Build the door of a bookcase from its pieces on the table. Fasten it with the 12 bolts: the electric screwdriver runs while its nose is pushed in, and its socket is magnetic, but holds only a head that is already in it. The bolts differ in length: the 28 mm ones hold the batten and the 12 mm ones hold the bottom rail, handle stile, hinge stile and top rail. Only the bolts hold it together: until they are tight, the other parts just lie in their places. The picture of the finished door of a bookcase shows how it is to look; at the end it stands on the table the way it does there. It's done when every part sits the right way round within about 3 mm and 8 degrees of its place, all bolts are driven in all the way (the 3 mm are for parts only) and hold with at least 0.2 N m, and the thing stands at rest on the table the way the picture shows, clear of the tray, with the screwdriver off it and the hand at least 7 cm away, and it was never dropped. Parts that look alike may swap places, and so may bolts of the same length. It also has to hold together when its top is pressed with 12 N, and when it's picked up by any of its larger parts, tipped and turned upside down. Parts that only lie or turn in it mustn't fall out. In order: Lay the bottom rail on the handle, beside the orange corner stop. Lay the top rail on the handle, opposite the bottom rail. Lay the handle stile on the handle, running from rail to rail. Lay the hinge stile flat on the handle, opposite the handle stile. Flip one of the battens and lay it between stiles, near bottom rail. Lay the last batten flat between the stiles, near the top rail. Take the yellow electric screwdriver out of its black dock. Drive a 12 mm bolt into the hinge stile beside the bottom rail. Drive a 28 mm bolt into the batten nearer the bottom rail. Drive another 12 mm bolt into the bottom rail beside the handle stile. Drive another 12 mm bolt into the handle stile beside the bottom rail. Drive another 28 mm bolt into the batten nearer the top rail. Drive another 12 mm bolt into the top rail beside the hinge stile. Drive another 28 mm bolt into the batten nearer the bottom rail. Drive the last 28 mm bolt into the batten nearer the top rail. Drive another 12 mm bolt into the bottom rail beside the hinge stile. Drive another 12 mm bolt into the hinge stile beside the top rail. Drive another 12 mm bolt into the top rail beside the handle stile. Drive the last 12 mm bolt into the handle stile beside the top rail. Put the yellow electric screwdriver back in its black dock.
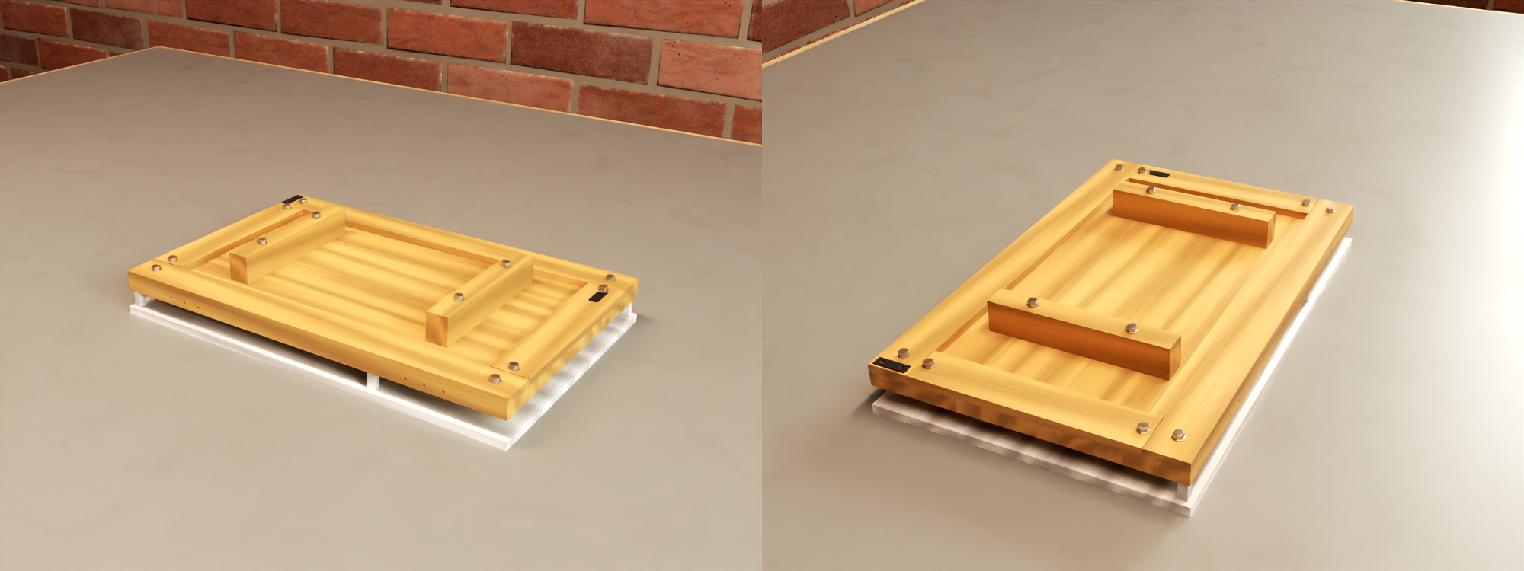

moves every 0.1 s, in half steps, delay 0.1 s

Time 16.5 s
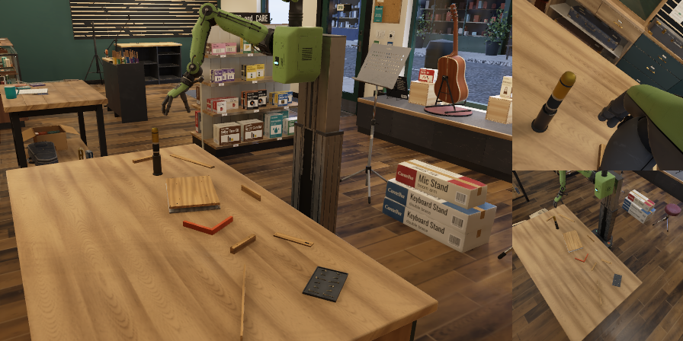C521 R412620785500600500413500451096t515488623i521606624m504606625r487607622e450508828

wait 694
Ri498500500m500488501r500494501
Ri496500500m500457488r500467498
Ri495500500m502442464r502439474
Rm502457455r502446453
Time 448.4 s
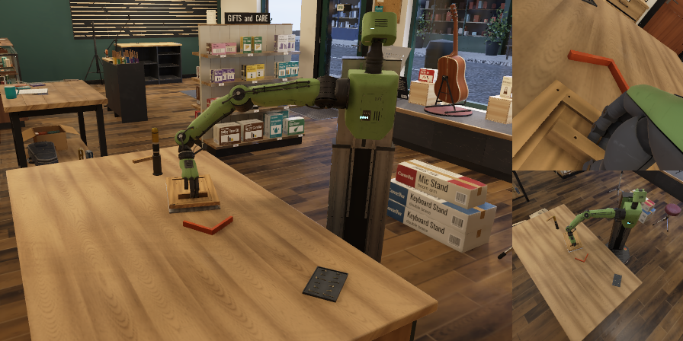C521 R444676662499600501525502403019t515530625i524564625m506563626r490543556e492586696

Rr500499505
Rt500497500m500503500r500499505
Rr500499505
Rr500499504
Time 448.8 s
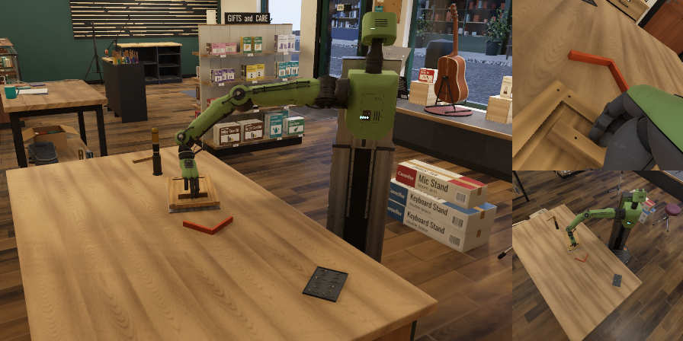C521 R444676663499600501525502403034t515522624i524571625m506571625r490541562e492586696

Rr500499503
hold
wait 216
R500488500499498498500
R498470501501498491500
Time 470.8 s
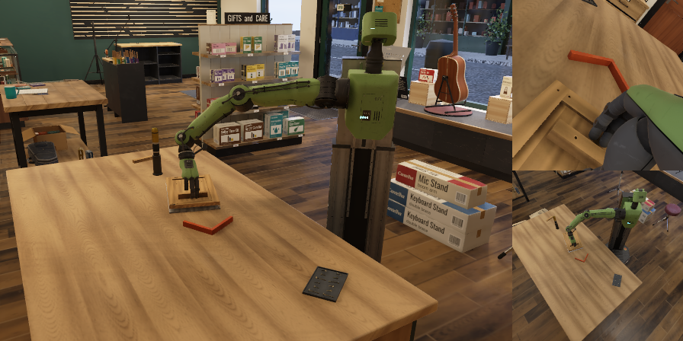C521 R444676663499600501525501403034t515523625i524571625m506571625r490540566e492586696

R495446498498500486500
R494430496494502481500t500499500
R493416494489504479500t500492500i500508500m500508500
R493408494486508477500
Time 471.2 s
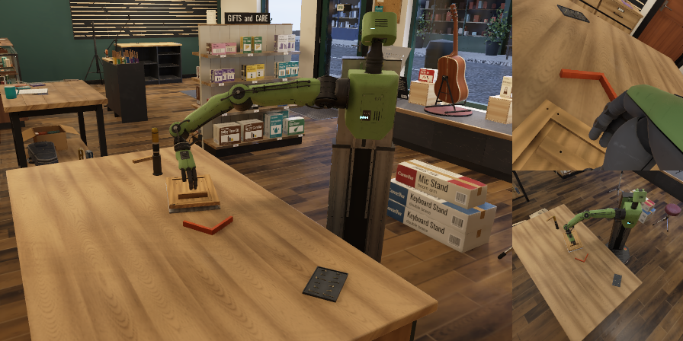C521 R443664662510600498525496403034t515522625i524571625m506572625r490540566e491584694

R494402496486510477500
R497400497486510477500
R498400496485510478500
R499402498485510480500
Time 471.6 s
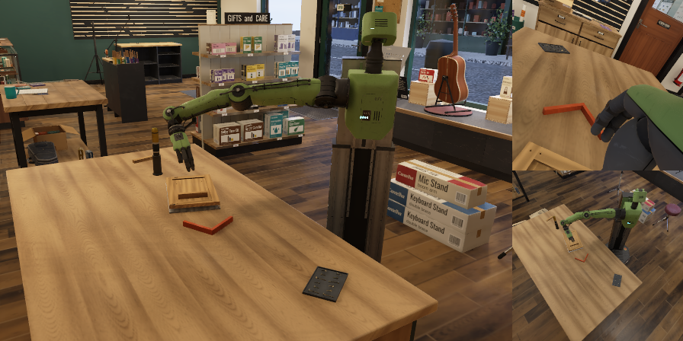C521 R442644661525596488517483403049t515515625i524579625m506579625r490540566e491584692

R501402497485512480500
R500402496485512480500
R502402495485514480500
R502404495488514481500
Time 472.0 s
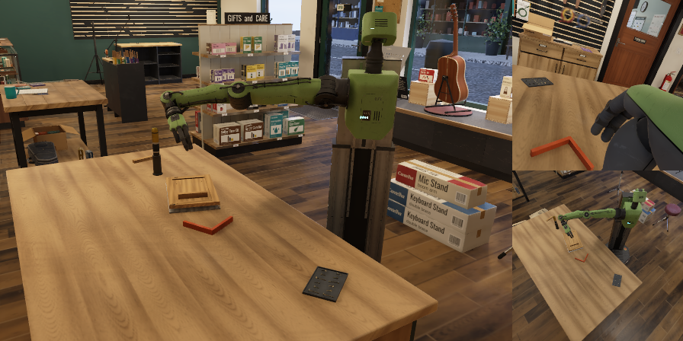C521 R442623660536590475506471404049t515515625i524579625m506579625r490540566e490582689

R503408497488512481500
R504418498489512483500
R504432500490510487500
R504448500492506490500
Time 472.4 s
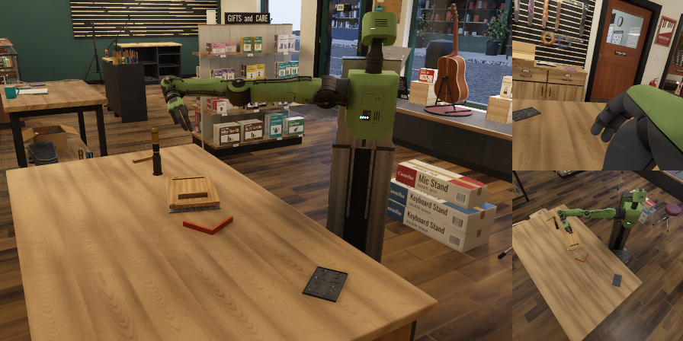C521 R442605659544583465493464407049t515515625i524579625m506579625r490540566e490578687

R503468501495504493500
R502486499
hold
hold
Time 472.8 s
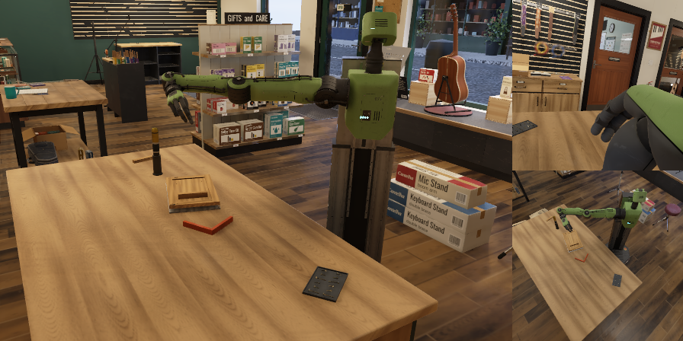C521 R443599659546580461489462408049t515515625i524579625m506579625r490540566e490576686

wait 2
B500500502
R501500491500498500500 B500500510
R501500471500494500500 B500500523
R506498446500490500500 B500500537
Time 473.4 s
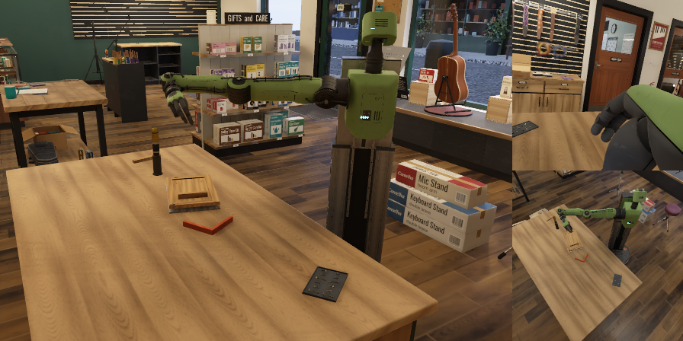C521 R443599655547580462492461408049t515515625i524579625m506579625r490540566e490576685

R511498431500488500500 B500500548
R517498430500488500500 B500500558
R520500438500490500500 B500500566
R522498448500492500500 B500500573
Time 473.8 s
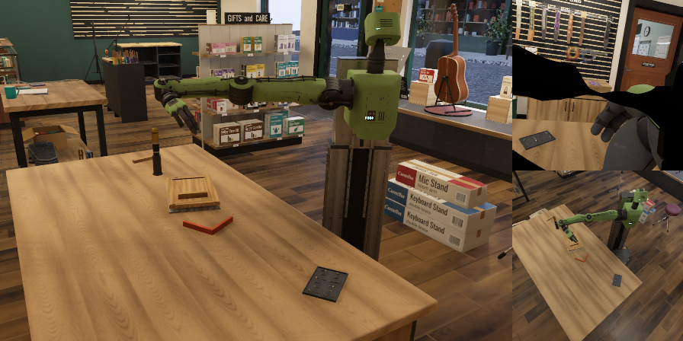C521 R454599617555580474513462409049t515515625i524579625m506579625r490540566e491573666

R521500457500494500500 B500500577
R519500466500496500500 B500500580
R515498479498498501500 B500500580
R510498492498498501500 B500500578
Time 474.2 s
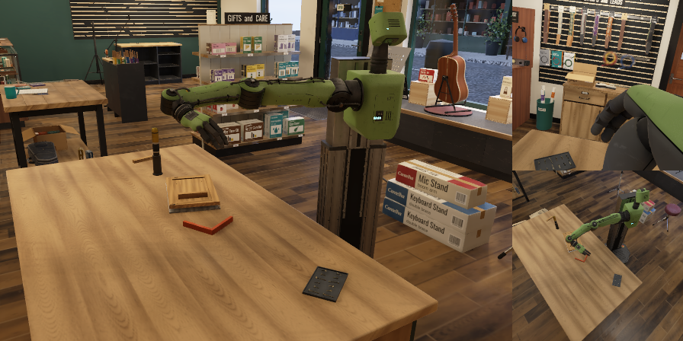C521 R480599574560580490537462415049t515515625i524579625m506579625r490540566e500570638

R499498503 B500500574
R489500511500502500500 B500500568
R480500519500506500500 B500500559
R468500528500508500500 B500500549
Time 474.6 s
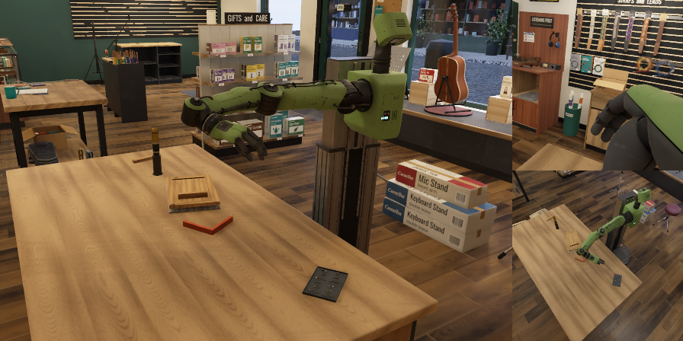C521 R506599548560580502553461425049t515515625i524579625m506579625r490540566e513570613

R458498535500508500500e495512504 B500500538
R452500541500510500500 B500500526
R448502547500510500500 B500500513
R448496547500512500500 B499500503
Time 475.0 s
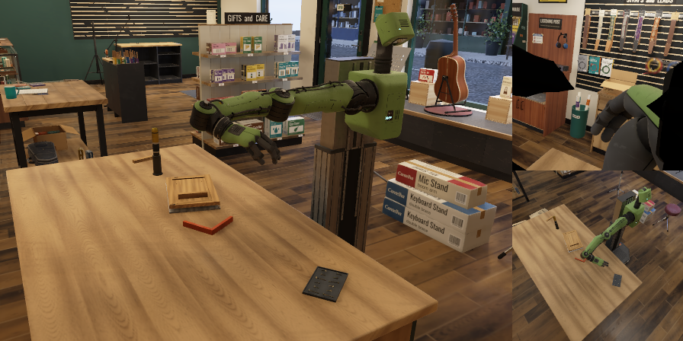C521 R512599544560580504556462427049t515515625i524579625m506579625r490540566e522573602

R455500544500510500500 B495500499
R471500534500508500500 B490500499
R484500519 B485500499
B481500500
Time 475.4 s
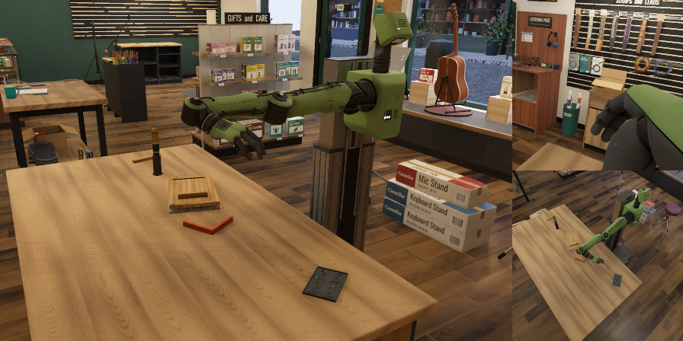C521 R502599554560580500551461423049t515515625i524579625m506579625r490540566e521576604

B477500500
B472500500
R501498502 B467500500
B463500500
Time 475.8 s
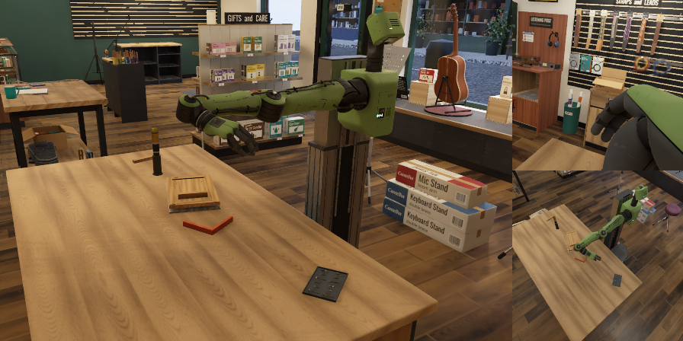C521 R497599563560580500551462423049t515515625i524579625m506579625r490540566e516576613

B459500500
B455500500
B452500500
B448500500
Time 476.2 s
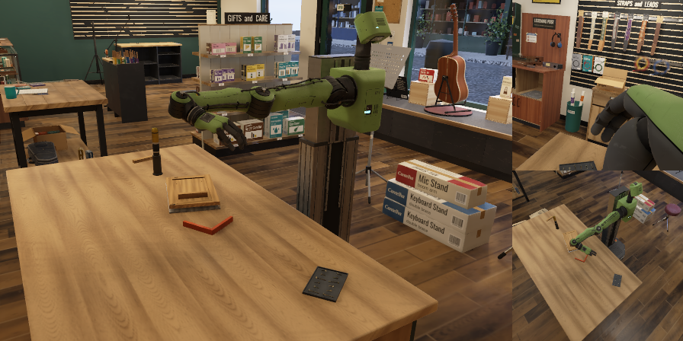C521 R488599579560580500551462423049t515515625i524579625m506579625r490540566e508576627

B444500500
B441500500
B438500499
B435500499
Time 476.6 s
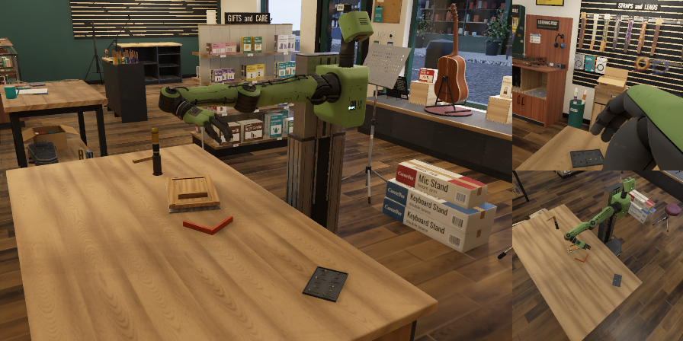C521 R477599599560580500551461423049t515515625i524579625m506579625r490540566e496576647

B432500500
B430500500
B428500500
B426500500
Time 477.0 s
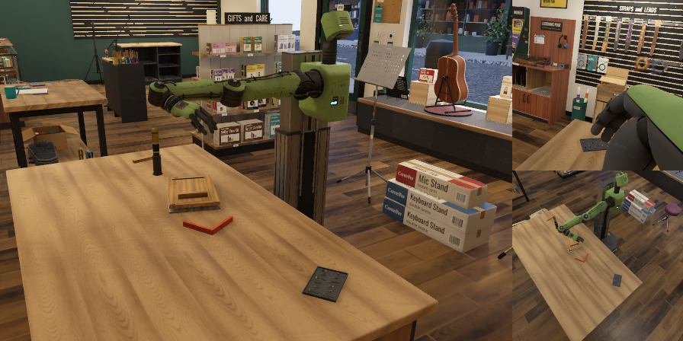C521 R462599624560580500551461423049t515515625i524579625m506579625r490540566e483576671

B425500500
B424500500
B423500500
B422500500
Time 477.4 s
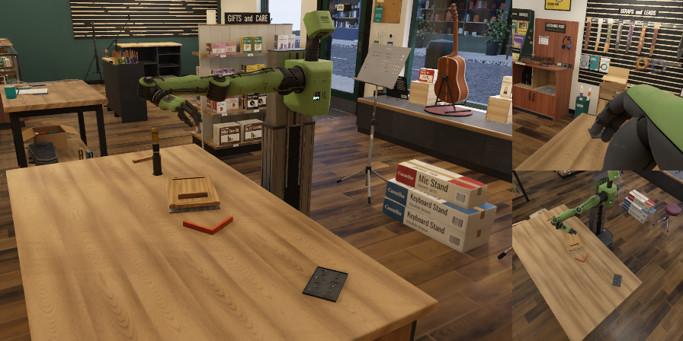C521 R447599651560580500551461423049t515515625i524579625m506579625r490540566e467576699

B421500500
B421500500
B421500500
B422500500
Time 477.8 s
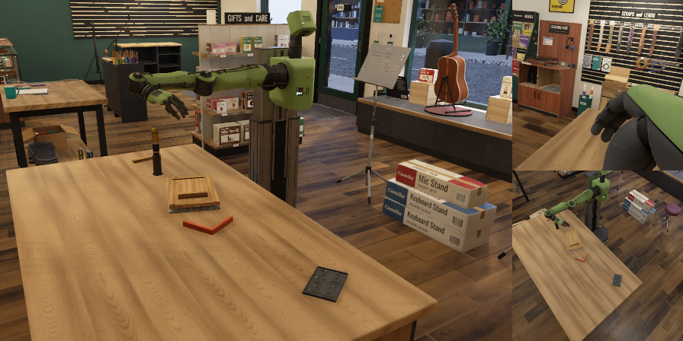C521 R430599680560580500551461423049t515515625i524579625m506579625r490540566e451576727

B422500499
B423500499
B424500500
B426500500
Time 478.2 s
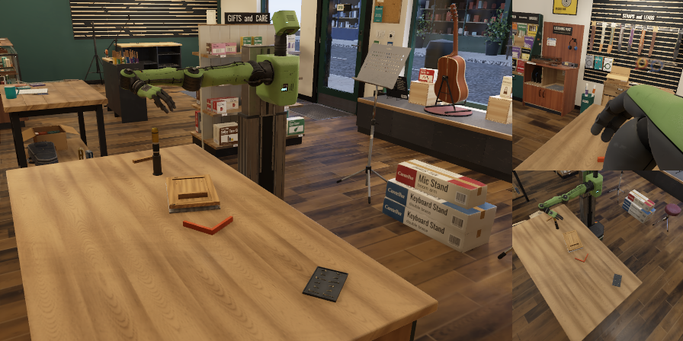C521 R414599708560580500551461423049t515515625i524579625m506579625r490540566e435576756

B427500500
B430500500
B432500500
B435500500
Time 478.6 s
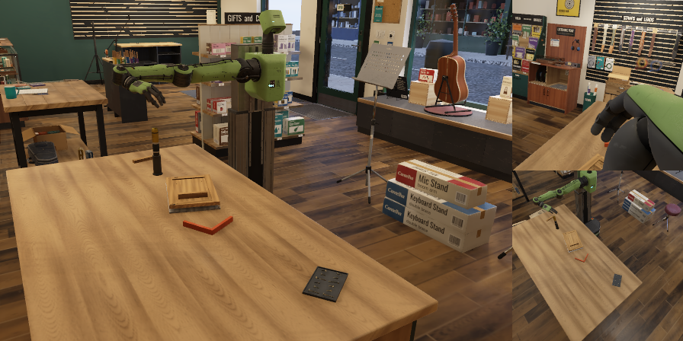C521 R399599734560580500551461423049t515515625i524579625m506579625r490540566e419576782

B438500500
B441500500
B444500500
B447500500
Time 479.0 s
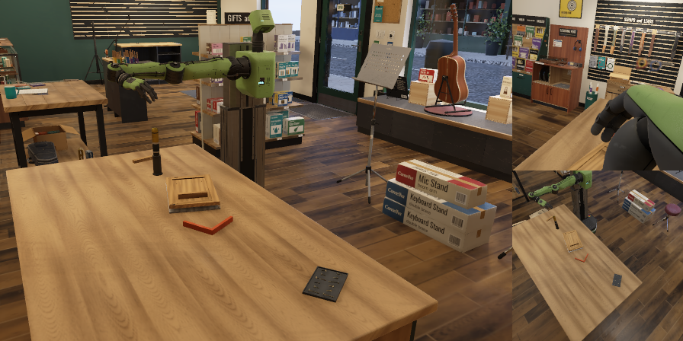C521 R387599757560580500551461423049t515515625i524579625m506579625r490540566e407576805

B451500500
B454500500
B459500500
B463500500
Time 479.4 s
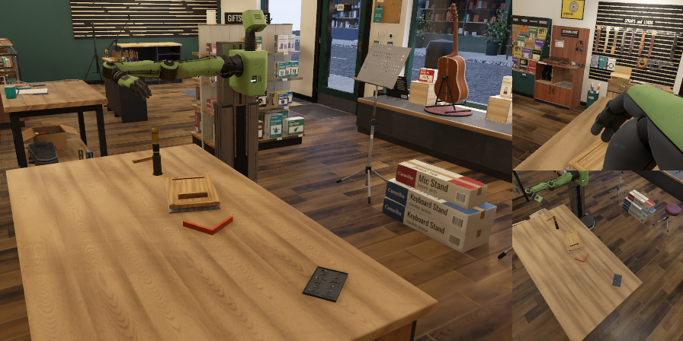C521 R377599774560580500551461423049t515515625i524579625m506579625r490540566e396576823

B467500500
B471500500
B476500500
B481500500
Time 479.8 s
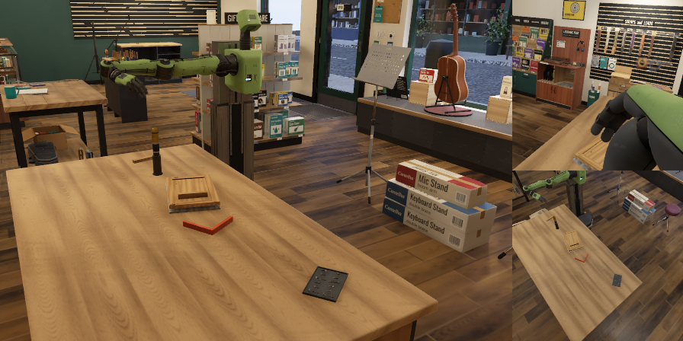C521 R370599786560580500551461423049t515515625i524579625m506579625r490540566e389576835

B485500500
B490500500
B495500500
hold
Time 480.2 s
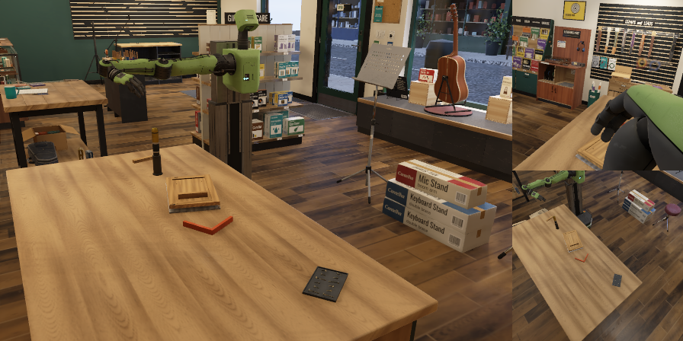C521 R367599791560580500551461423049t515515625i524579625m506579625r490540566e386576841

hold
hold
hold
hold
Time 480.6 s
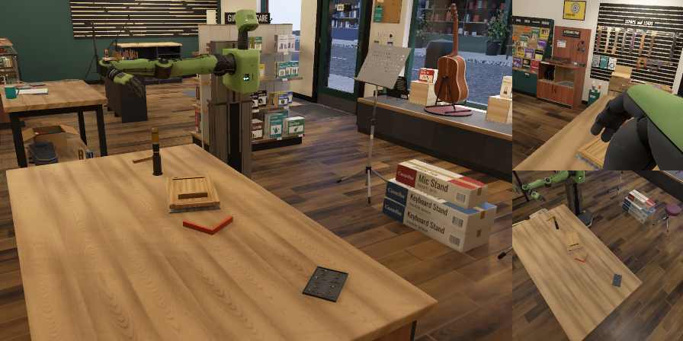C521 R367599791560580500551461423049t515515625i524579625m506579625r490540566e386576841

hold
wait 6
R500512500501500502500
R499530498502498506500
R499552498502496510500
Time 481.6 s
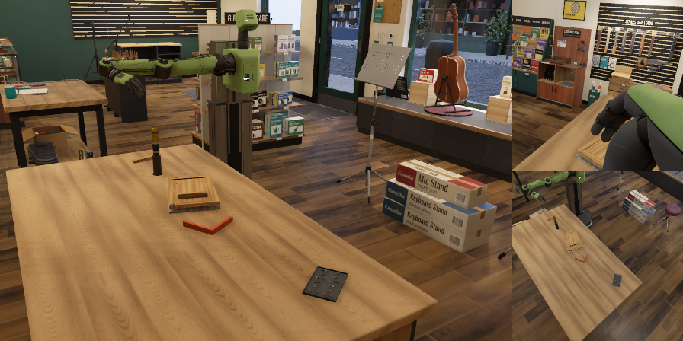C521 R367600791560580500551462423049t515515625i524579625m506579625r490540566e386576841

R498568496503494514500
R497580497505494517500
R497588499506494519500
R498592501504494520500
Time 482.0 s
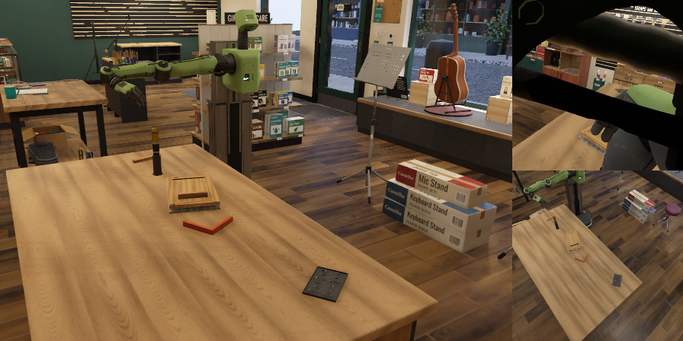C521 R367613790552585504557469424049t515515625i524579625m506579625r490540566e385580843

R498592501504494520500
R498592501504494520500
R498592501505496522500
R499592503503496523500
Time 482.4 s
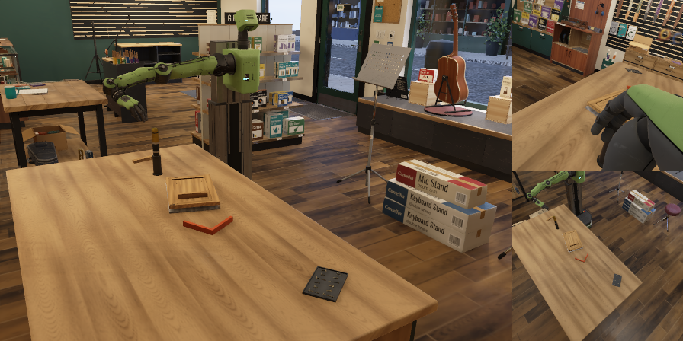C521 R366633791540591509564480426049t515515625i524579625m506579625r490540566e383583845

R499592503501496523500
R501586502501498523500
R502576499500498522500
R502560495499500520500
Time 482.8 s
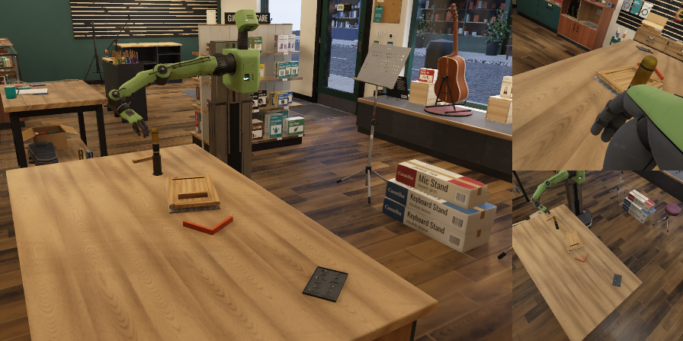C521 R365652791524596512568492427049t515515625i524579625m506579625r490540566e382584847

R501542491498500516500
R501524491498500512500
R500510496
hold
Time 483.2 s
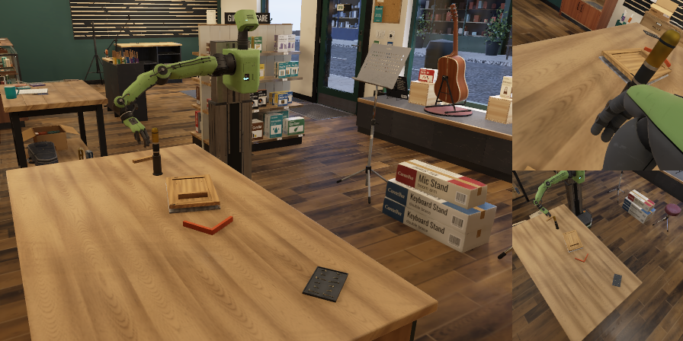C521 R365662790513598511569499428049t515515625i524579625m506579625r490540566e382584847

hold
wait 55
R500500500
R501510502499500503500
R504526505497500503500
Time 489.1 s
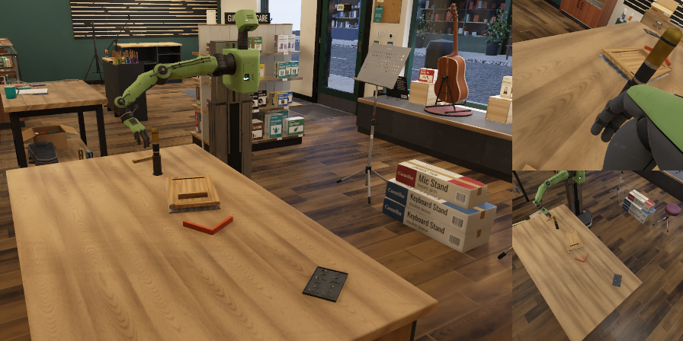C521 R365663790513599511569499428049t515515625i524579625m506579625r490540566e382584847

R507540508496502506500
R508548510496502506500
R509548511496502506500
R509544511494502507500
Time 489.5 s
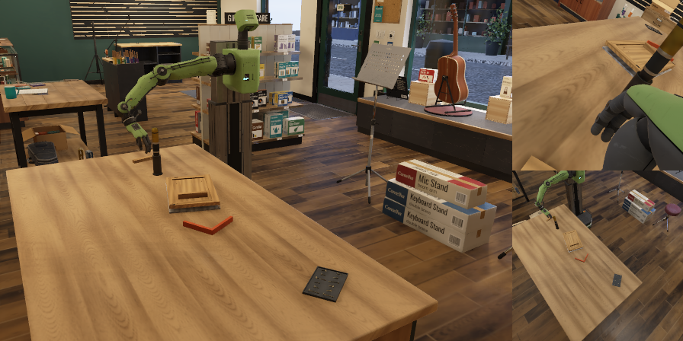C521 R366671792509599509568500427049t515515625i524579625m506579625r490540566e381585849

R507536506494500507500
R505528502494500507500
R503516501496500506500
hold
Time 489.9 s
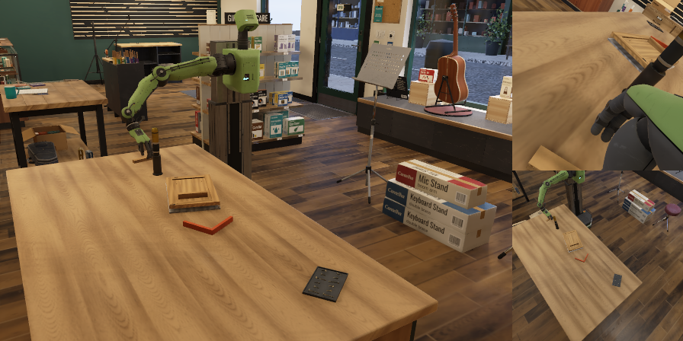C521 R368678793504600505568501426049t515515625i524579625m506579625r490540566e380587852

hold
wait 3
R500502500
R500508500499500503500
R503512501497502503500
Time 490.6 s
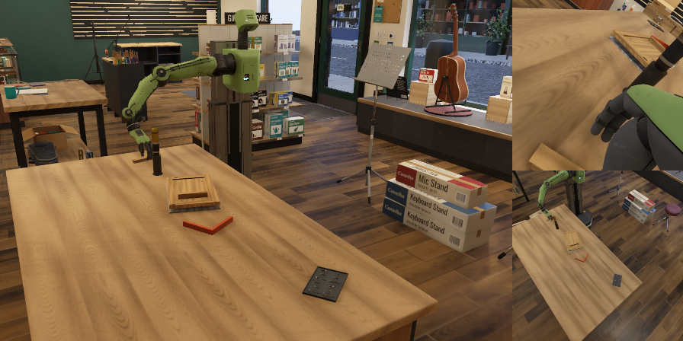C521 R367679793503600504568501426049t515515625i524579625m506579625r490540566e380587852

R503512501
R500508500
R500500500
Rt501500500
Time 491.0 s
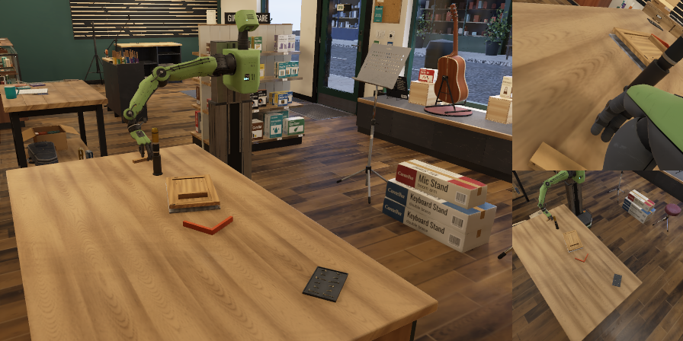C521 R368680793502600503567501426050t515514624i524579625m506579625r490540566e380588852

R501500502
hold
hold
R500500500
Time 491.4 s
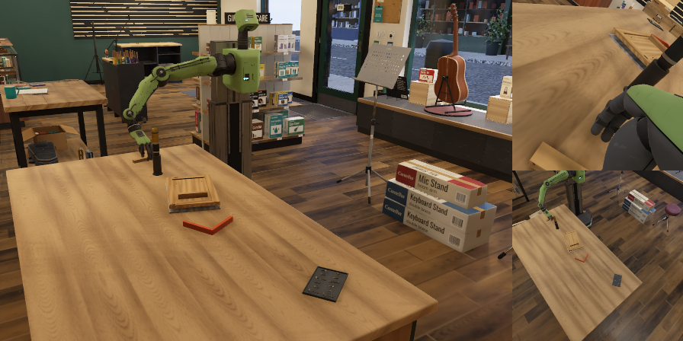C521 R368680793502600503567501426050t515514624i524579625m506579625r490540566e380587852

hold
hold
R499500503
R498502505499500498500
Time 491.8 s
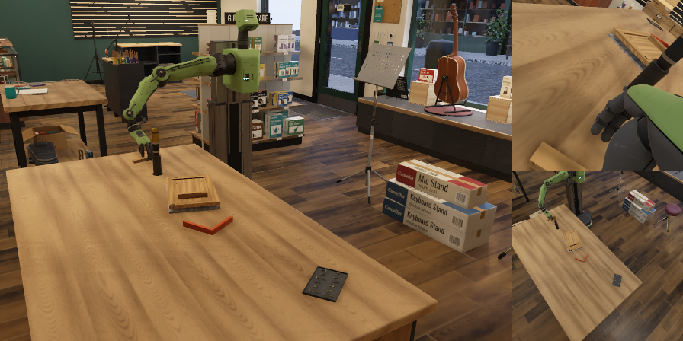C521 R368680793502600503567501426050t515514624i524579625m506579625r490540566e380587852

R496504506497500499500
R496504506
R496504506t500501500
R498504505
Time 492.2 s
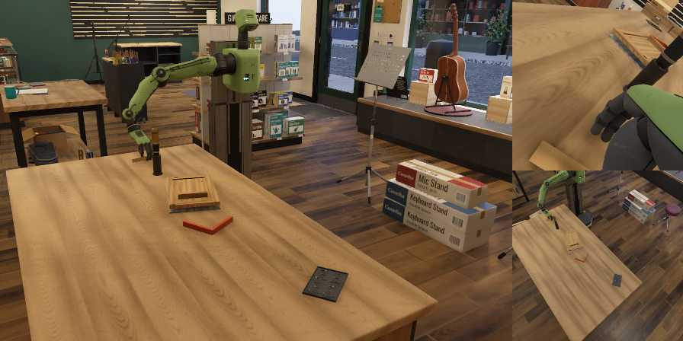C521 R366681794502600502567500426051t515513624i524579625m506579625r490540566e380588853

R498502505t500502500
R498502505
R498504505
R497504503
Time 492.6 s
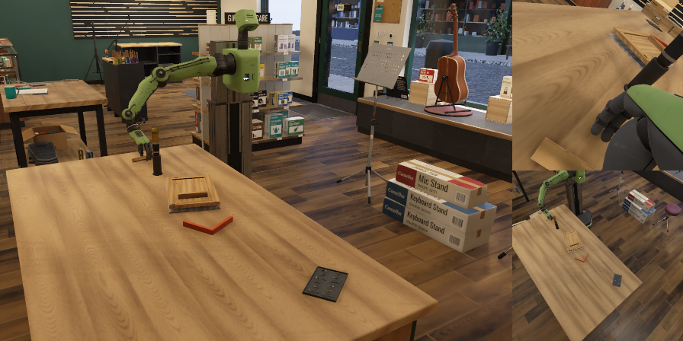C521 R366681795502600502567500426050t515514624i524579625m506579625r490540566e380589854

R497504503
R497506503
R497506503498500501500
R498506505
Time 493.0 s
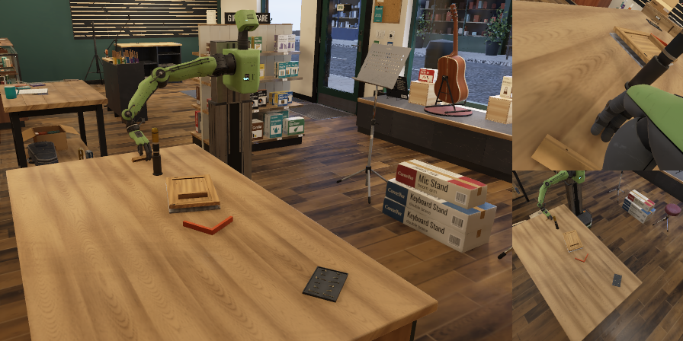C521 R365682795502600502567500426050t515514624i524579625m506579625r490540566e379589854

R496504506
R495502509
R493498509501500497500t500503500
R493498509
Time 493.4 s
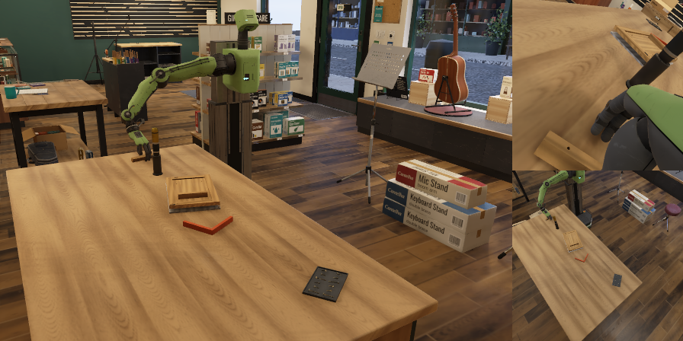C521 R364682797502600502567500426050t515514624i524579625m506579625r490540566e379590855

R493498509t499500500
R493500509t500499500
R493500509
R493500509t500499500
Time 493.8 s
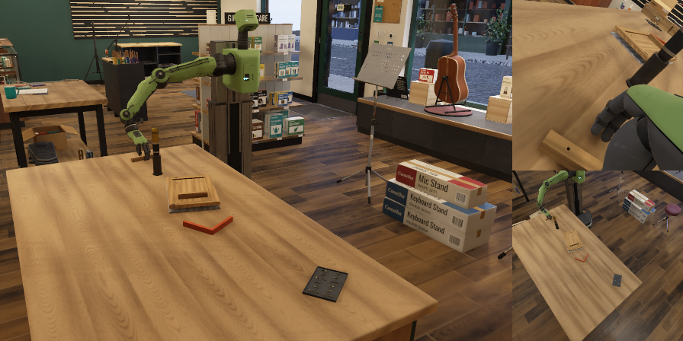C521 R362682799503600502567500426049t515515624i524579625m506579625r490540566e379590856

R493500509
R493500509
hold
hold
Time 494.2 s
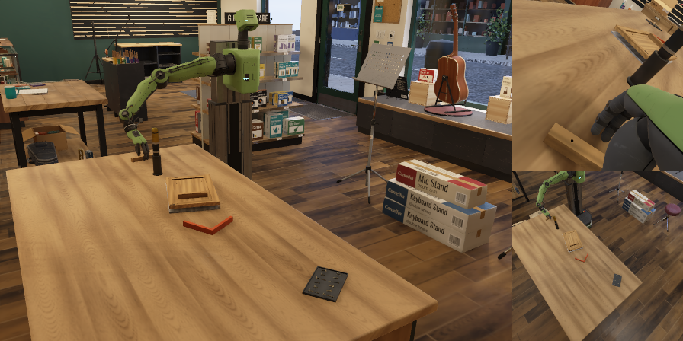C521 R361682800503600502567500426049t515515624i524579625m506579625r490540566e378591857

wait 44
Rt500505500i500495500m500495500
R497500503
Rt500505500i500495500m500495500
R497500503t500504500i500496500m500496500
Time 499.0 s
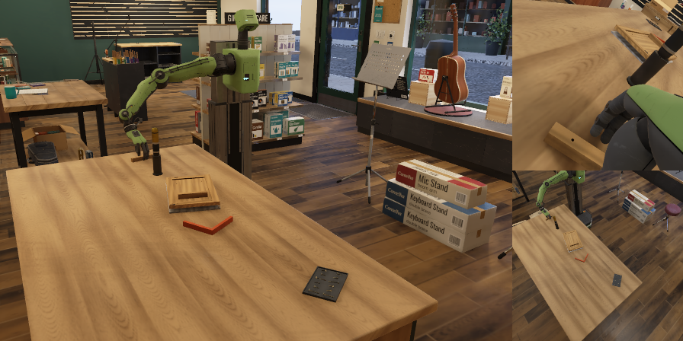C521 R360682801503600502567500426043t515518624i524575625m506576625r490540566e378591857

Ri500499500m500498500
Rt500507499i500497500m500496499r500500498
Rt501512497i500494499m500494498r500500497
Rt500499500i500499500m500499500r500500499
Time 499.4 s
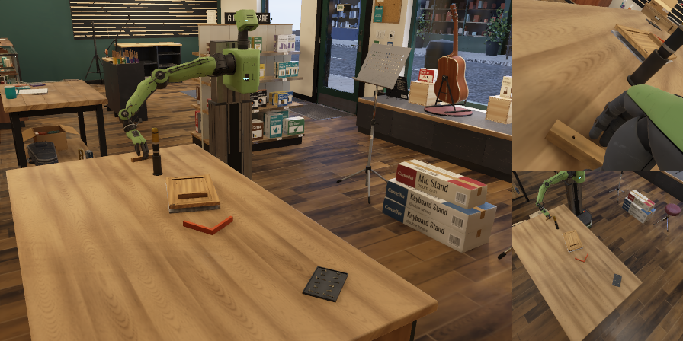C521 R360682801503600502567500426034t515523624i524572625m506572625r490540565e378591858

Rt500496501m500502501r500500502
hold
hold
hold
